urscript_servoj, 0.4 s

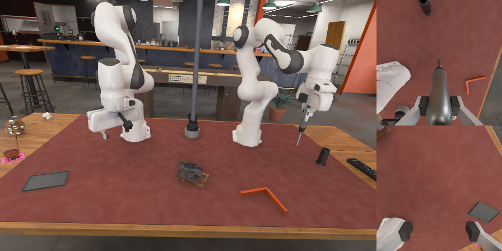R joints 38 -23 -38 157 -20 44 -28, 440 -343 221, 0 0 -100, 71 -71 0, 80. L joints -21 -45 -6 161 -5 64 66, 332 500 316, 0 0 -100, 100 -2 0, 32. Camera 1167 -93 597, -91 5 -41, 3 100 6
servoj([0.6583, -0.4089, -0.6551, 2.7384, -0.3552, 0.7648, -0.4816]) # right
rq_move(1) # right
servoj([-0.3613, -0.7838, -0.1108, 2.8035, -0.0810, 1.1184, 1.1458]) # left
rq_move(155) # left

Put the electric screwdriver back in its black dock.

servoj([-0.6151, -0.6480, -0.1127, 2.7258, -0.0761, 1.0651, 1.5381]) # left
rq_move(255) # left
